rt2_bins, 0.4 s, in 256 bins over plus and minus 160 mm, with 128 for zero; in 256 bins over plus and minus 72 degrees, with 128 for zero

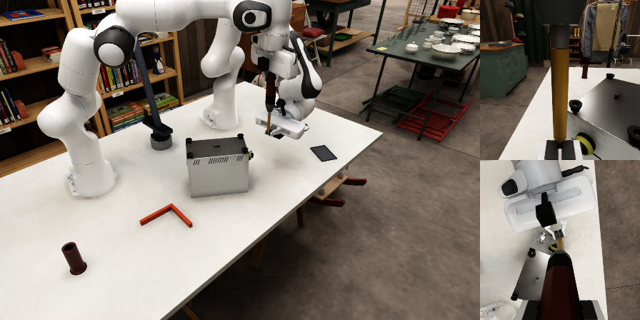R 532 142 435, 0 0 -100, 98 -21 0, 33. L 531 150 229, 8 -99 -6, -100 -8 0, 3. Camera 1175 -676 847, -57 58 -58, 72 70 0

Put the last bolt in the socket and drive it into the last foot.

0 128 129 132 128 128 128 180 128 128 127 128 128 128 237
